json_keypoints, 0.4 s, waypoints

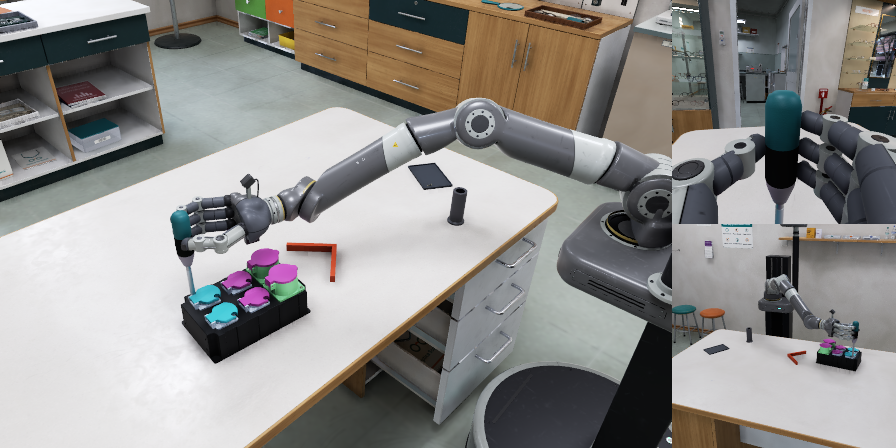R 713 706 238, 30 95 0, 95 -30 0, 30, tips 0 -29 176, 30 23 178, 0 24 177, -30 24 177. Base. Camera -129 1197 915, 55 -61 -57, -74 -67 1
{"arm": {"points": [676.1, 591.4, 237.6, 688.9, 713.3, 238.1, 736.2, 698.2, 238.0], "thumb": [0.0, -29.1, 175.6], "index": [30.3, 23.3, 177.8], "middle": [0.0, 23.8, 177.4], "ring": [-30.3, 24.1, 177.4]}, "base": [0.0, 0.0, 0.000]}

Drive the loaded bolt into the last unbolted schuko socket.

{"arm": {"points": [674.4, 588.6, 237.5, 693.1, 708.4, 236.7, 726.9, 697.9, 236.9], "thumb": [0.0, -5.8, 167.2], "index": [30.3, 8.8, 173.1], "middle": [0.0, 11.8, 173.4], "ring": [-30.3, 10.8, 172.8]}}
